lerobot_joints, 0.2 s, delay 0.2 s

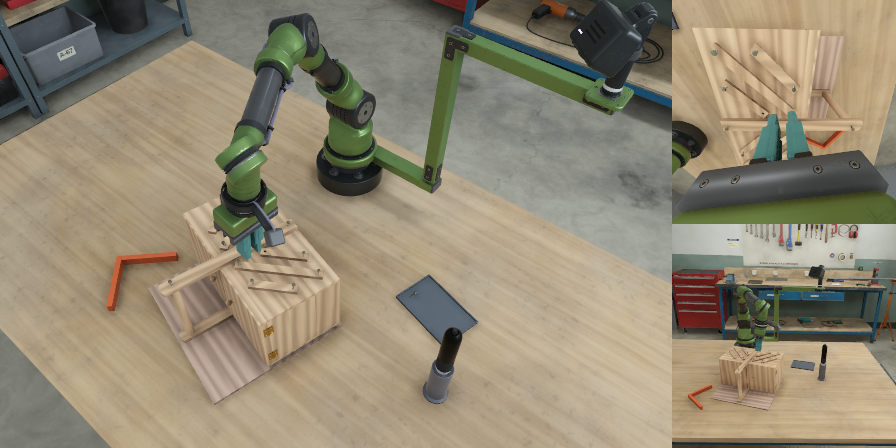R joints 2 31 34 70 -55 105 92, 453 131 1003, 0 -11 -99, 100 -8 0, 13. Camera 813 622 1745, -50 -41 -76, -63 77 0
{"j1.pos": 2.1, "j2.pos": 31.1, "j3.pos": 33.6, "j4.pos": 70.5, "j5.pos": -55.1, "j6.pos": 104.7, "j7.pos": 91.6, "grip.pos": 14}

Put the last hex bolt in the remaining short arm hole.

{"j1.pos": 8.2, "j2.pos": 27.5, "j3.pos": 40.4, "j4.pos": 76.6, "j5.pos": -47.2, "j6.pos": 98.6, "j7.pos": 70.1, "grip.pos": 14}
